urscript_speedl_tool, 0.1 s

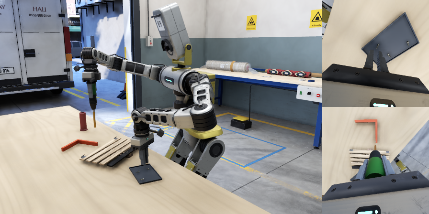R -350 265 1338, 0 100 0, 15 0 99, 37. L -75 509 1072, 6 100 -2, -49 2 -87, 12. Base. Camera 1306, 0 24 97, 100 1 0

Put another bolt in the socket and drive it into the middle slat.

speedl(in_tool([0.000, 0.000, 0.000, 0.00, 0.00, 0.00]), a=5) # right
rq_move(255) # right
speedl(in_tool([0.016, -0.003, 0.003, -0.05, -0.16, 0.42]), a=5) # left
rq_move(228) # left
set_base([0.000, 0.000, 0.00])
